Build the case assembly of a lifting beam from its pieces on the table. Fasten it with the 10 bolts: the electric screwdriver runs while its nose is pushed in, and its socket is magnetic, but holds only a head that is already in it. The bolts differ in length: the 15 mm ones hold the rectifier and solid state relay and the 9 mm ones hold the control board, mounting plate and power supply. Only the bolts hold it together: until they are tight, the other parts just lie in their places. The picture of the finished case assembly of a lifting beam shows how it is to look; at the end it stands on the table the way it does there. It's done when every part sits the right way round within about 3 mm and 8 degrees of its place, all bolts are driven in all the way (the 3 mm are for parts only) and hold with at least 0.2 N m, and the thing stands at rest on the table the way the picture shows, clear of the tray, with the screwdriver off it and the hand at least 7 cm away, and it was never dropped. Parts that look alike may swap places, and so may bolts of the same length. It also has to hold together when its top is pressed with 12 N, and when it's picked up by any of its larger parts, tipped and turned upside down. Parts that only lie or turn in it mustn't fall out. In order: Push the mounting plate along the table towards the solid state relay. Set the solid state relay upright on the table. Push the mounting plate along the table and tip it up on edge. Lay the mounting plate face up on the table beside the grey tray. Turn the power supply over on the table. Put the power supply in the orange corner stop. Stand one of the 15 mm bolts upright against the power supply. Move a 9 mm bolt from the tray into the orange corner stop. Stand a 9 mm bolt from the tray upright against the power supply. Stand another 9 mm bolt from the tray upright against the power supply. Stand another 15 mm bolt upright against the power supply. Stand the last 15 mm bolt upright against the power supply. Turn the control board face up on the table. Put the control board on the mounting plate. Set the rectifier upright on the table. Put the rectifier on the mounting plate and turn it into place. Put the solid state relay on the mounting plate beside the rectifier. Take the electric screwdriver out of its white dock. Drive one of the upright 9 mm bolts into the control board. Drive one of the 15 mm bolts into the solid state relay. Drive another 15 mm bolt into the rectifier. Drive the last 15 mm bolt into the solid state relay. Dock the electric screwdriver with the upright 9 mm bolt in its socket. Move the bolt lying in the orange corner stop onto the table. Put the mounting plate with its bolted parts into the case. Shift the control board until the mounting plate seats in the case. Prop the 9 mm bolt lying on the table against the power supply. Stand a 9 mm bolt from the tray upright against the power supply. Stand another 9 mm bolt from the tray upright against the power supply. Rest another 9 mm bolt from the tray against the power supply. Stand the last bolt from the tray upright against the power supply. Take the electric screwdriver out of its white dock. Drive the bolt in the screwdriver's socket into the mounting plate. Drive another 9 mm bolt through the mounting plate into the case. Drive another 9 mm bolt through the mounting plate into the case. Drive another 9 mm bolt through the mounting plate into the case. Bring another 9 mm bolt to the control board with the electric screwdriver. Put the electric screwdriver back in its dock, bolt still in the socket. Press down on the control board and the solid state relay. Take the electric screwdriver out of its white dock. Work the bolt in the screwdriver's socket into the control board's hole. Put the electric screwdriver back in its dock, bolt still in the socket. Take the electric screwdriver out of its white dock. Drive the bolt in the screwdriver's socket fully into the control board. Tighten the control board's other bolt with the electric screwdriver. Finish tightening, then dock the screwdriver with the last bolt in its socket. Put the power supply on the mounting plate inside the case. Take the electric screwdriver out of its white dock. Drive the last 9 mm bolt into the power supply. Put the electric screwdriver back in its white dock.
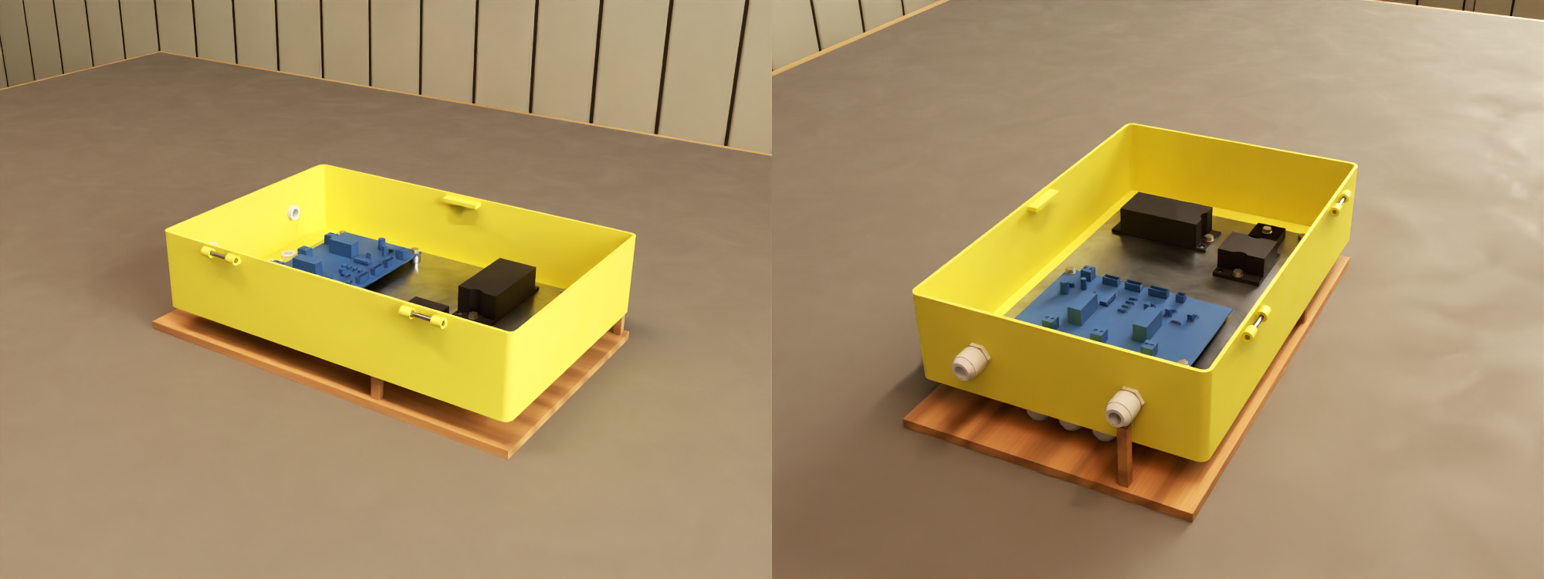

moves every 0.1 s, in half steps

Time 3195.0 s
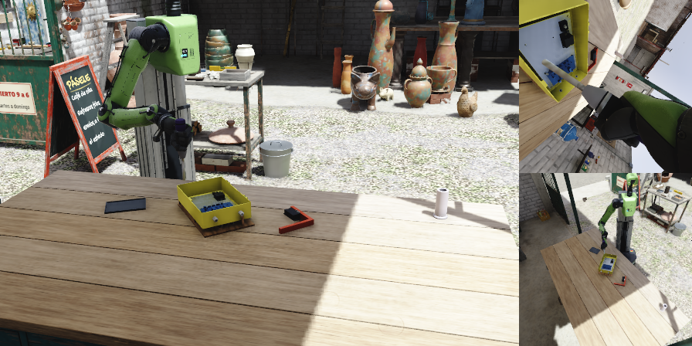C521 R427637679498514401599516500000t537565602i519535572m505534571r491530567e348633771

R453456420503524505500
R446468415503524505500
R441474417502522504500
R438478421502522504500
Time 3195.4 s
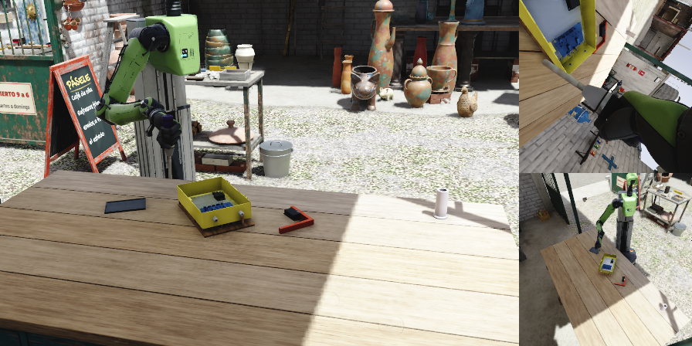C521 R416629661481513403597519484000t537565602i520535572m505534571r491530567e349626761

R435482423502522504500
R430488422501520502500
R427490426500518500500
R423492430500518500500r499512487
